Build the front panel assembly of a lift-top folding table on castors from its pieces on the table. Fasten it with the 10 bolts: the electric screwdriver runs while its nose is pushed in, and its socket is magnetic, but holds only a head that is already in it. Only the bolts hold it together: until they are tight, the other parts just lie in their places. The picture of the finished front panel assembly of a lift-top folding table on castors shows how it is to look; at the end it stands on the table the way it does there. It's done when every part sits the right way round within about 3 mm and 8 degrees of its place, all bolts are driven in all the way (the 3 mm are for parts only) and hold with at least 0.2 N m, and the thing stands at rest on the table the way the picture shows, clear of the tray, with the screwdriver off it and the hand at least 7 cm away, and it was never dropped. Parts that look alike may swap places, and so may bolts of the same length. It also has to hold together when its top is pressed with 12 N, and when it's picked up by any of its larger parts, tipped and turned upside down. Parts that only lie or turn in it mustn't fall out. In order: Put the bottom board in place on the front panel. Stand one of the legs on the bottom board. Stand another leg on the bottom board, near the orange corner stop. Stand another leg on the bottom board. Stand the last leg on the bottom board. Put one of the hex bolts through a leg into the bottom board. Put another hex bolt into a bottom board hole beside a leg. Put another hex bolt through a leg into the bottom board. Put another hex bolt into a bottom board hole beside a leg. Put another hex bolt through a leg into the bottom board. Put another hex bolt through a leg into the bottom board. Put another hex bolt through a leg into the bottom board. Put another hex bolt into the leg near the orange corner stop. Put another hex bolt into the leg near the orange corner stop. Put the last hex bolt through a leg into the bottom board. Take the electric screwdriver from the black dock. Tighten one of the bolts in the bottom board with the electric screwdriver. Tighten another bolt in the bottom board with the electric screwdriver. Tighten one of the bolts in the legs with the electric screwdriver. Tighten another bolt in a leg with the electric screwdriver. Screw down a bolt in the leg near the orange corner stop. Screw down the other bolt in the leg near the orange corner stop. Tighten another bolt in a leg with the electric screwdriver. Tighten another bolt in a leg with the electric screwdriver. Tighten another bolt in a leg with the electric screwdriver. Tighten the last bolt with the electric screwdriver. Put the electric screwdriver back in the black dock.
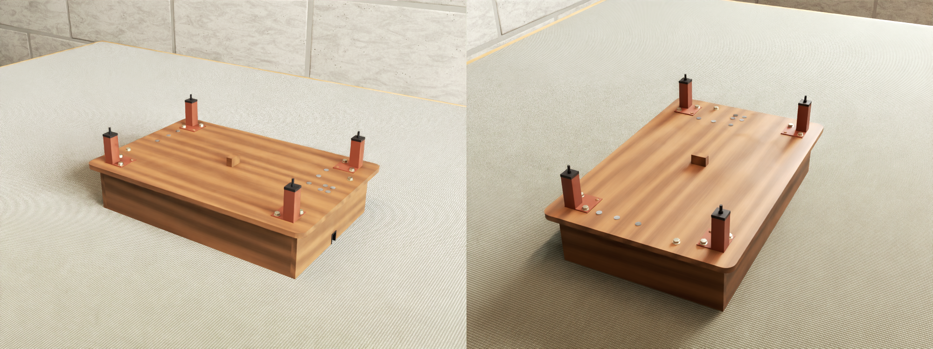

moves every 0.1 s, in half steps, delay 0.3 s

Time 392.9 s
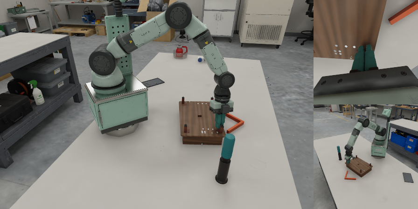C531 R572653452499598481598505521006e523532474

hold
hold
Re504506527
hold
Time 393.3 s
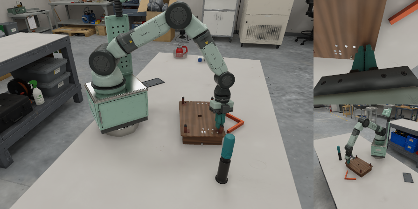C531 R572653452499598481598505521006e523532474

hold
hold
hold
hold
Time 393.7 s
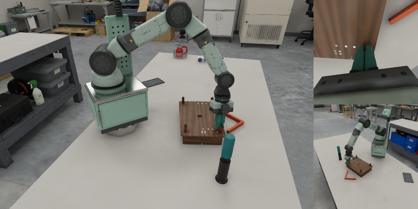C531 R572653452499598481598505521006e523532477

hold
R500502500
hold
R500502498
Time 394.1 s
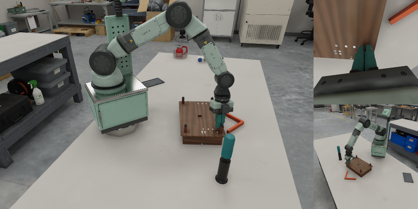C531 R572653452499598481598505521006e523532477

R501502496
hold
R503502496
hold
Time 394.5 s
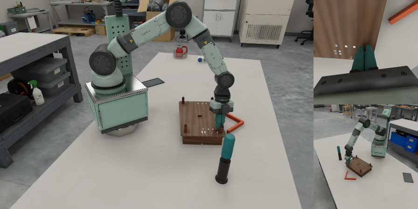C531 R572653451499598481598505521006e523532477

hold
hold
hold
R502502500
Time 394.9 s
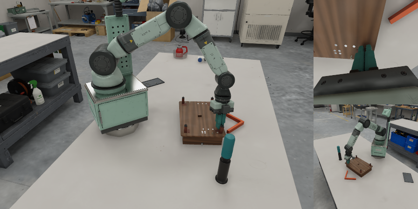C531 R573653451499598481598505521006e523533477

R500502500
hold
hold
R498502500
